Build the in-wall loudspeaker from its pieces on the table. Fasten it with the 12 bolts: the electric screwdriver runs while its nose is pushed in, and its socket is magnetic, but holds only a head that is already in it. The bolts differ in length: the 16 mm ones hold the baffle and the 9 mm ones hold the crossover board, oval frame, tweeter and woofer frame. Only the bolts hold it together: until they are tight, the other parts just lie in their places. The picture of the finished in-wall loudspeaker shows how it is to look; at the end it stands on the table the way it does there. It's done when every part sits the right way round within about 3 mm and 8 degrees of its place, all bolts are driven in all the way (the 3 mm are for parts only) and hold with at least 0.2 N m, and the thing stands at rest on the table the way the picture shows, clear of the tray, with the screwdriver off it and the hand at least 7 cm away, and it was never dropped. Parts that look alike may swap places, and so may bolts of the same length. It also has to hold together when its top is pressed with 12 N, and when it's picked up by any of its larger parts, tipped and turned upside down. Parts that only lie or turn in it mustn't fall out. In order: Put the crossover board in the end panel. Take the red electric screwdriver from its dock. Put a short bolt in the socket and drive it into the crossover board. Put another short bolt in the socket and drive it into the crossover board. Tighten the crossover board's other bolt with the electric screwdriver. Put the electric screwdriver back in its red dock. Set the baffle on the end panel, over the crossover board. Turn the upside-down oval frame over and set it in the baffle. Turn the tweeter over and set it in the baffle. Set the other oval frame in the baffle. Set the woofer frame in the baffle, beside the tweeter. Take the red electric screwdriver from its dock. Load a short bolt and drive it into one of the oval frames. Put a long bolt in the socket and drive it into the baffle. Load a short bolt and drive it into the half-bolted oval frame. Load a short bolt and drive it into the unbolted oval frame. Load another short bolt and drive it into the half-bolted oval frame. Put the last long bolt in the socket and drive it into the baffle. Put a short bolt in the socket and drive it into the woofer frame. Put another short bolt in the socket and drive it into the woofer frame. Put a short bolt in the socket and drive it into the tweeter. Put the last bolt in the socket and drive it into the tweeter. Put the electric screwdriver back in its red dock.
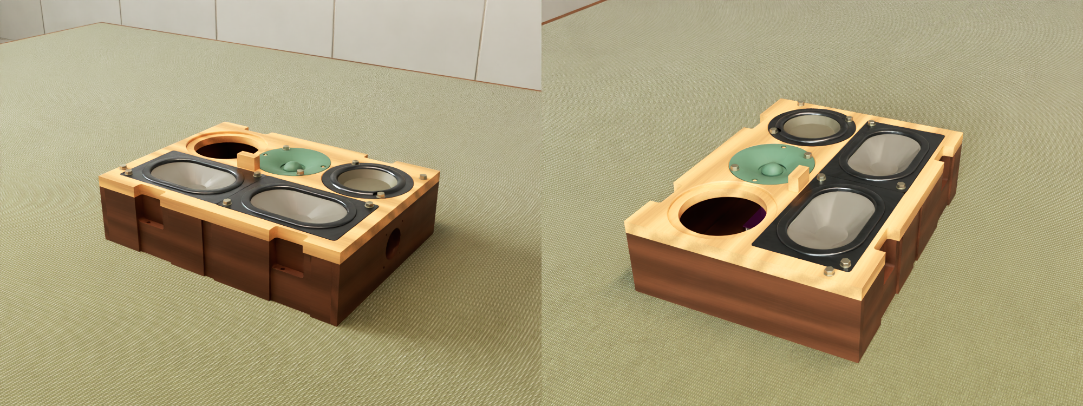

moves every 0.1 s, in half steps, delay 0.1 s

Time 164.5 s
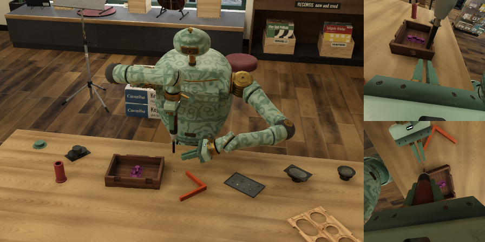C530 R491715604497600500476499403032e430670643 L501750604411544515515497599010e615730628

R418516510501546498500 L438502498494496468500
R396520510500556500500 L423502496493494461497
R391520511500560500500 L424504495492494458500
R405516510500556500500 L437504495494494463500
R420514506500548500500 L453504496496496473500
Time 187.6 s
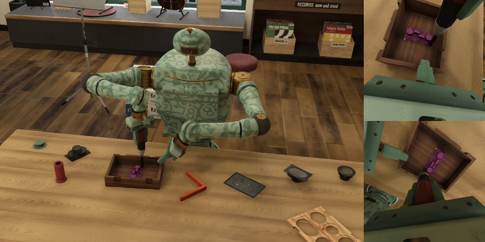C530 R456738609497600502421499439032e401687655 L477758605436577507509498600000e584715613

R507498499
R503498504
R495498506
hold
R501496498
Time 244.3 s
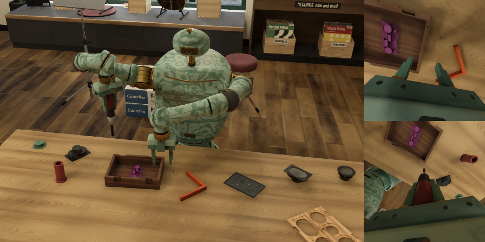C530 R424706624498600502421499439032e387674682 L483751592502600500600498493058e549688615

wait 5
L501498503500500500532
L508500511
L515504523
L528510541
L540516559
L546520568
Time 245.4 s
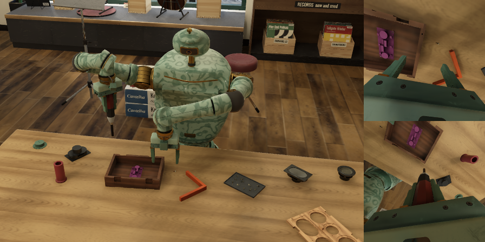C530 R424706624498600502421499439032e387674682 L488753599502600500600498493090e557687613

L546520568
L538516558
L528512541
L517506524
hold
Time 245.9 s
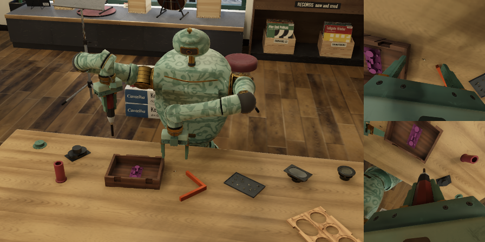C530 R424706624498600502421499439032e387674682 L496757611501600499600499493090e566688612

hold
hold
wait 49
L502496501500498500460
L500484500500490500460
L500466500500478500460
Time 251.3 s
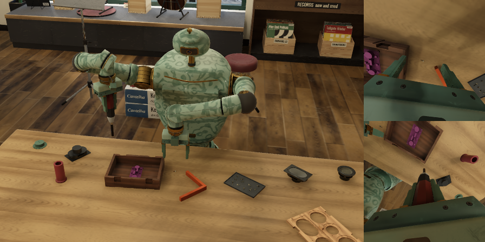C530 R424706624498600502421499439032e387674682 L496757612502600500600498493078e566688612

L498440499500460500460
L498418499499444502470
L498404499499434502500
L496400500500430500500
L494404499500426500500
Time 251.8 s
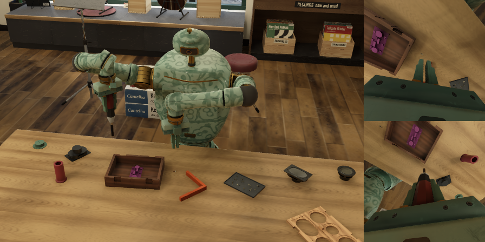C530 R424706624498600502421499439032e387674682 L496741612501600500595499532007e567680614

L496420498500422500500
L497448496500418500500
L496472498500412500500
L496488498500408500500
L498496499500404500500e496512494
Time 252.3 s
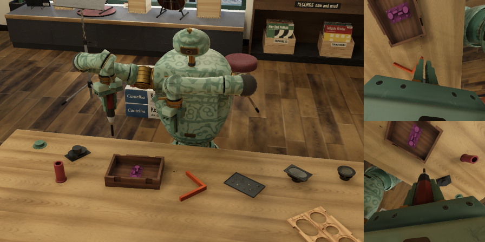C530 R424706624498600502421499439032e387674682 L493723611500600501550499587007e566671617

L498500499500404500500
L496498498500404500500
L496498498500404500500
L498500499500404500500
L498500499500404500500
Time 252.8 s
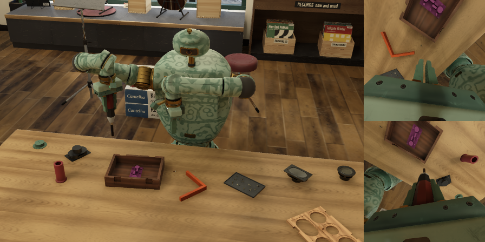C530 R424706624498600502421499439032e387674682 L492723610499600501466498594007e565674616

L496498498498404499500
L496498498498404499500
L496500498500404500500
L497500496499404502500e496518494
L496500498500406500500
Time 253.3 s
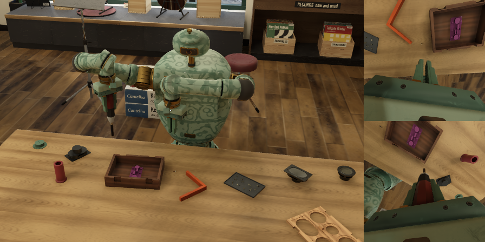C530 R424706624498600502421499439032e387674682 L490723608499600501406499535007e563676615

L496504498500406500500
L496516498500410500500
L499538497500418500500
L499560497500428500500
L498584499500436500500
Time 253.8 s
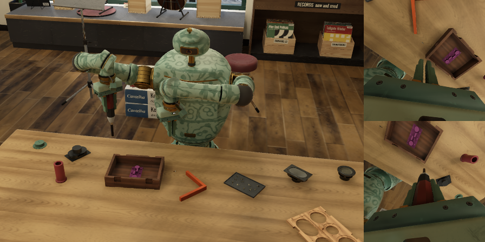C530 R424706624498600502421499439032e387674682 L490727606499600500410499456007e562682614

L496598498500440500500
L498602499500442500500
L501600498498444499500e501582494
L502594501498448499500
L501582503500454500500
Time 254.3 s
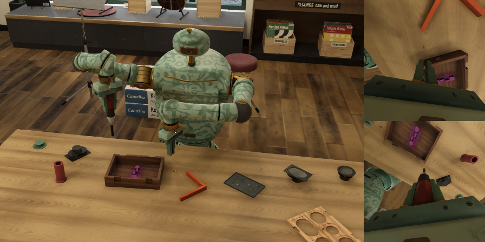C530 R424706624498600502421499439032e387674682 L490754605500600499450499413007e562705610

L499558502499466502500
L499534502499480502500
L499514502500492500500
hold
hold
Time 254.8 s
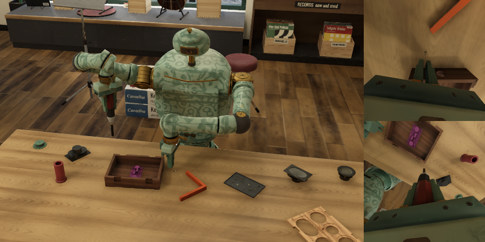C530 R424706624498600502421499439032e387674682 L490765605500600499470499405007e562712611

hold
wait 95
L502500501500498500500
L504504502500494500500
L504508500500490500500
L504510500499488502500
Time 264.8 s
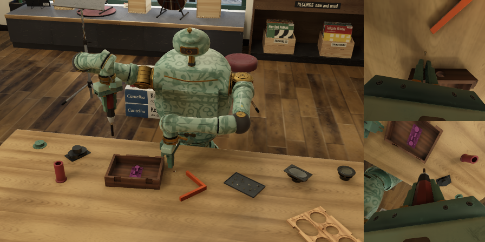C530 R424706624498600502421499439032e387674682 L491766605500600499472499404007e562712611

L504510500499488502500
L504510500498490499500
L504510497498490499500
L503510499500490500500
L504510500500492500500
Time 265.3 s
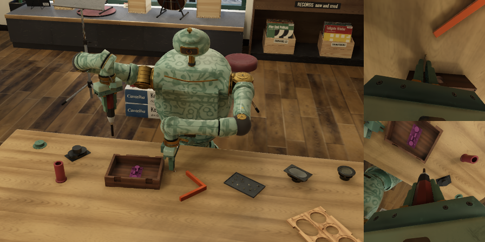C530 R424706624498600502421499439032e387674682 L492769604500600498483498402007e564715611

L504510502
L502510501500498500500
L499510502
L497510501
hold
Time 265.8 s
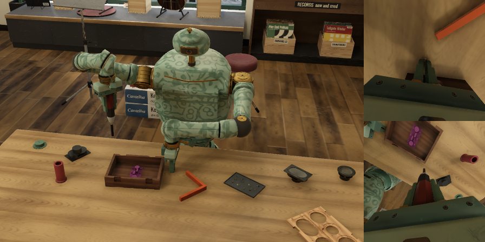C530 R424706624498600502421499439032e387674682 L492772604500600499486499401007e564717611

L501498503
hold
hold
L500498500
hold
hold
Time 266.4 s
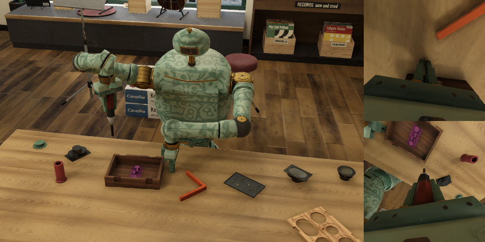C530 R424706624498600502421499439032e387674682 L492772605500600499486499401007e564717611

hold
hold
L502500501
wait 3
L502502501500500500497
hold
L500502500
hold
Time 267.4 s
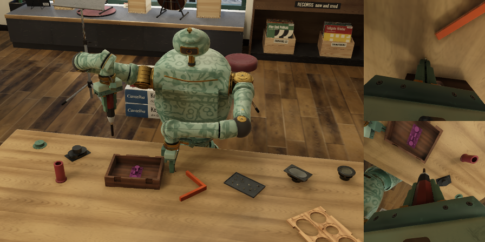C530 R424706624498600502421499439032e387674682 L492772604500600499486499401002e564717611

L499502502500500500497
hold
hold
L502502501500500500504
hold
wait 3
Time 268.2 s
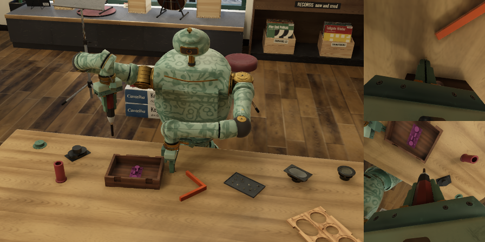C530 R424706624498600502421499439032e387674682 L492772604500600499486499401002e564717611

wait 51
R504496500 L501498503
R512498499 L501494503
R524498497500502500500 L501486503499504502500
R540498491500504500500 L504478502501508503500
R555498485500504500500 L506474501502518510500
R568498481500504500500 L508476502502536517500
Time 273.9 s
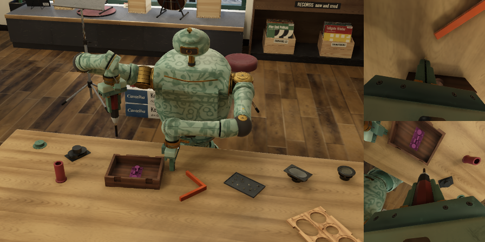C530 R430706622498600502420499440032e389673679 L492769605499600499482499402002e564716611

R577498481500506500500 L512480499501556528500
R582498481498506499500 L514482498500572536500
R582500481498506499500 L517486498495578540500
R581498483500506500500 L518488500489578544500
R579498482500506500500 L517486498483578545500
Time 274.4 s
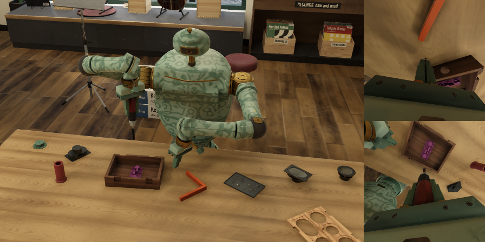C530 R452707616497600502417499445032e400670662 L495765604468595507429481432002e584720612

R581500483498506499500 L519486498478576547500
R581500483498506499500 L521484499474572547500
R581502483500506500500 L522484500468570549500
R581500483500506500500 L522484500463568551500
R581502483498506499500 L521484499457564552500
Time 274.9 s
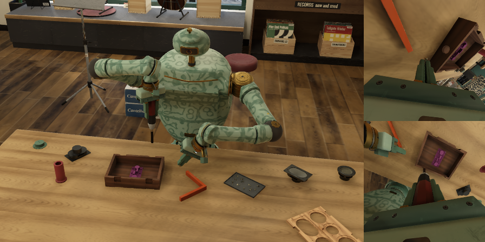C530 R473708611497600502414499450032e415669650 L500760604438577516422438495002e602727619

R580500480499506497500 L521482499455560553500
R579500478499506497500 L521482499450556553500
R579500478500506500500 L521482498447550556500
R580500480500508500500 L522482500444546557500
R576500483498506499500 L522480500441542558500
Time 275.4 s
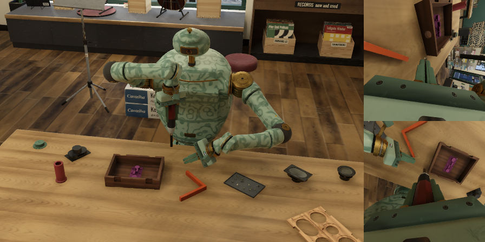C530 R491709606498600503411499454032e429668643 L505755604418553522464422552002e612734627

R568500486498506499500 L522480500438536556500
R554500487 L521482499441528553500
R541504490 L518482500450520544500
R524508492498502499500 L511480501465514534500
R510510498 L504482500479508519500
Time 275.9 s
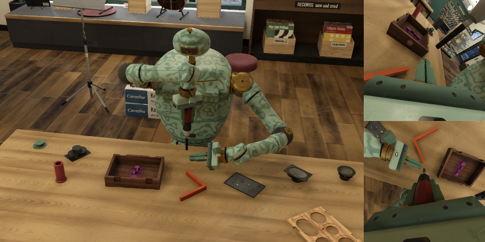C530 R506710603498600503410500457032e445669638 L511751604407525526512453588002e617744636

R502508501 L501486503492504507500
R499504502 L499490502
L499494502
hold
hold
hold
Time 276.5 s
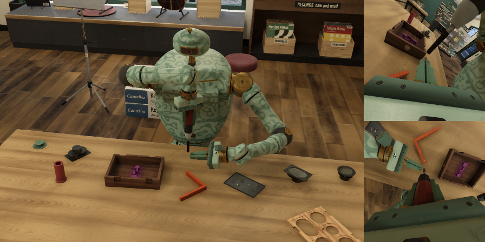C530 R507712602499600502409500458032e446670638 L511748604406521527516459590002e617745637

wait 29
R501498503500502500504
R508500502500528500500
R520504501499562502500
R518506500499584502500
R510508503500586500500
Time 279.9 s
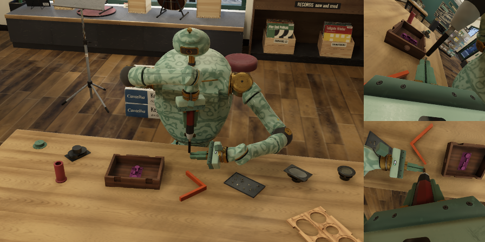C530 R509713603499600503401499486032e448671637 L511748604406521527516459590002e617745637

R499504502500524500500e496514494
R497500501500442500500
R498500499500392500500 L502496501499500502500
R498498499500380500500
R496500500497380501500 L501496503495500502500
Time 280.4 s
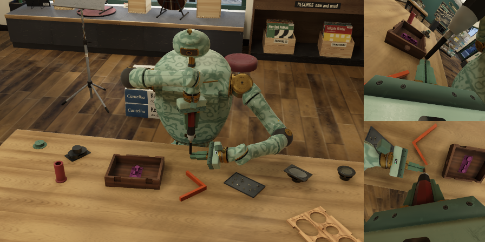C530 R510715602499600503412500452032e448672637 L511748604406521527516459590002e617746637

R496498498497382501500 L500498500492500503500
R498498499497418501500 L500498500485500503500
R501498503499468502500 L501498498475500505500
R501498503499532502500 L499498497469500504500
R501498503499584502500 L499498497468500506500
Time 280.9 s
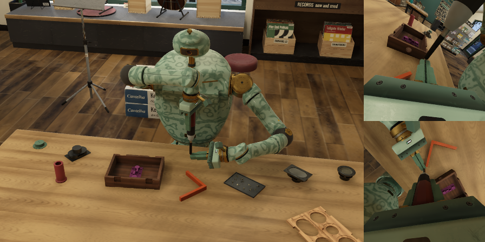C530 R510715601498600501445500417032e448670637 L511749604405523523517476596002e618746638

R501498503499614502500 L499498497468500506500
R501498503499622502500e500516491 L501500498470500505500
R501498503497622501500 L501500498479500502500
R501498503497618501500 L500500500487500503500
R499498502499582502500
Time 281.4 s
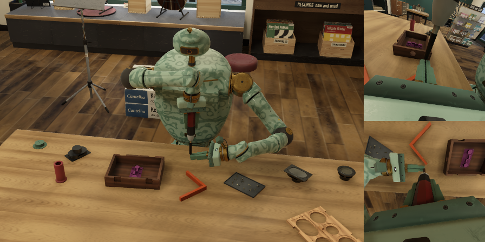C530 R509715603500600503400500496032e448673636 L511749603404524518518497598002e619746639

R500498500499532502500
R499496502499468502500
R499496502499414502500
R499496502499386502500
R499496502498380499500
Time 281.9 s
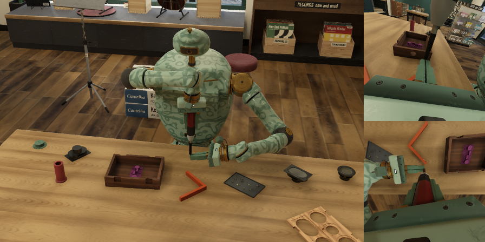C530 R510715602498600503404499472032e449672636 L511749603404523517518498598002e619746639

R499496502498380499500
R497496501498382499500
R499496502498418499500
R500496500500464500500
hold
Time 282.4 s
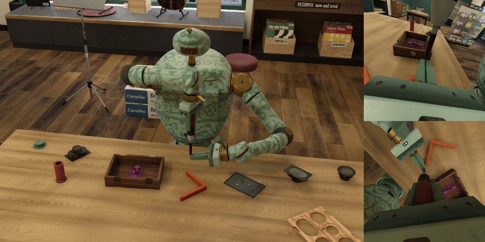C530 R510715601497600500453499412032e448670638 L511749603404523518518498598002e619746640

hold
hold
hold
R501496503498500499490
R499496502
hold
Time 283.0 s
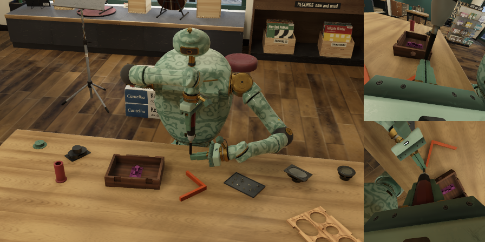C530 R510715601497600500453499412032e448670638 L511749603404523518518498598002e619746639

hold
hold
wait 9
R501494503
hold
hold
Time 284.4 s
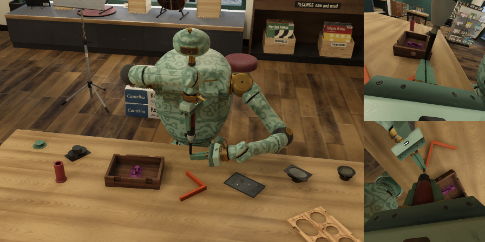C530 R510715601497600501453499412032e448670638 L511749603404523518518498598002e619746639

hold
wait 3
L499498502500500500514
L499500502500500500508
hold
hold
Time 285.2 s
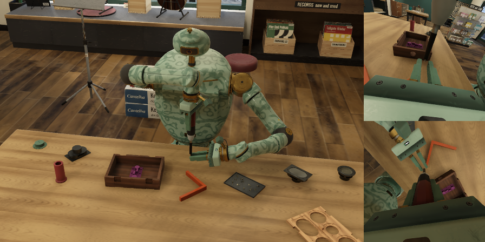C530 R510715601497600500453499412032e448669638 L511749603404523518518498598009e618746640

hold
hold
hold
hold
hold
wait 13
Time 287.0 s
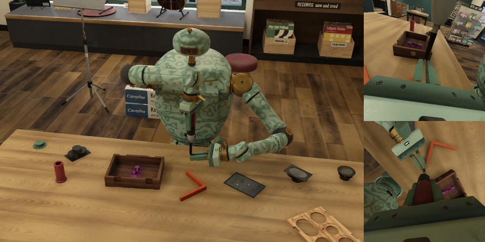C530 R510715601497600500453499412032e448669638 L511749603404523518518498598009e618746639

hold
hold
hold
hold
hold
hold
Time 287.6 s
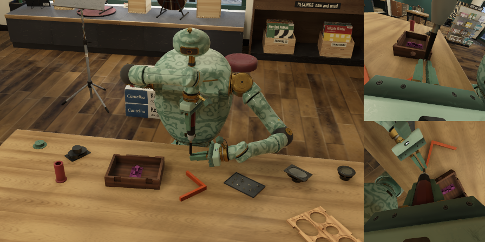C530 R510715601497600500453499412032e448669638 L511749603404523518518498598009e618746639

hold
R500494500 L502498501
R500490500 L504498500
R496488503
R488486505500504500500 L505500498499500497500
R467488508500510500500 L494502495498500490500
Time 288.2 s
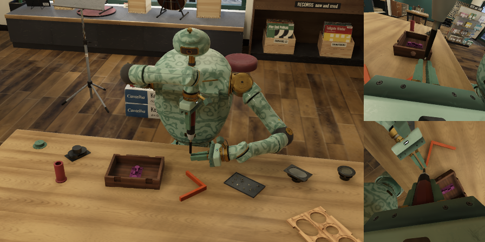C530 R509713601497600500453499412032e448669638 L512749603404523518518498598009e619746640

R439496509500518500500e441508506 L473502486498498483500
R416506511500522500500 L449504481496498473500
R403516513503526499500 L431506476496496464500
R398520515502530501500 L422502471494494459497
R395522516500532500500 L416502470494494459500
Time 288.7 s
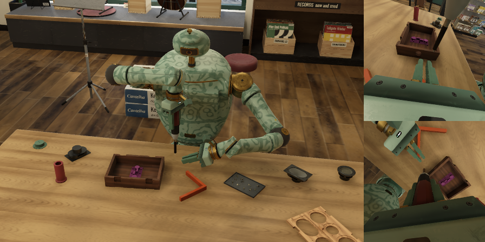C530 R491715604498600501438500422032e432671640 L501751598411544515515497599009e612741630

R394520513500530500500 L416502470492494458497
R394520513502530501500 L422504471492494458500
R403518513502528501500 L434504475494494463500
R416516511500524500500 L448504482495494470500
R437512508500518500500 L465504489496496482500
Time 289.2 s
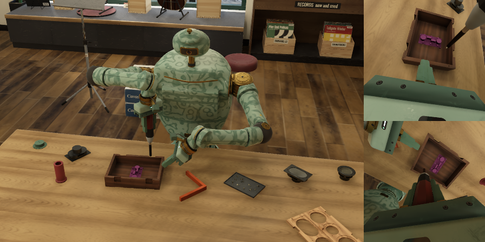C530 R464721607498600502420500441032e410676650 L481752591431572509510497599000e587726614

R463508506500512500500 L482506495498498490500
R485504503 L496506500499498497500
R496502503 L499502502
hold
hold
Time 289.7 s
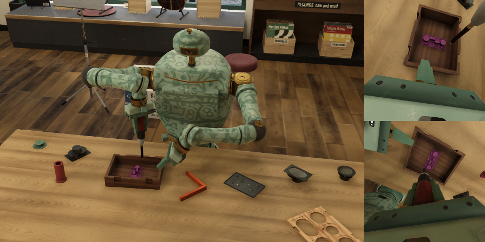C530 R457724608498600502415500447032e403679655 L477753589436576506508498600000e580722612

hold
hold
hold
hold
hold
hold
